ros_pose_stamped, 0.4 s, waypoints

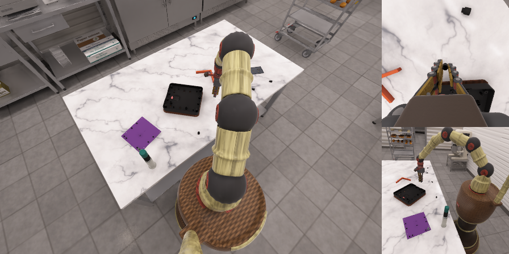R 525 -473 72, 0 0 -100, -66 75 0, 14. Base. Camera 29 143 983, 38 -30 -88, -62 -78 0
pose: {position: {x: 0.5254, y: -0.4730, z: 0.0718}, orientation: {x: -0.350, y: 0.937, z: 0.002, w: 0.002}}
gripper: {position: 0.0142}
base: {forward: 0.0000, left: 0.0000, turn_left: 0.000}

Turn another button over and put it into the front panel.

pose: {position: {x: 0.5953, y: -0.4287, z: 0.1085}, orientation: {x: -0.354, y: 0.935, z: 0.002, w: 0.000}}
gripper: {position: 0.0087}
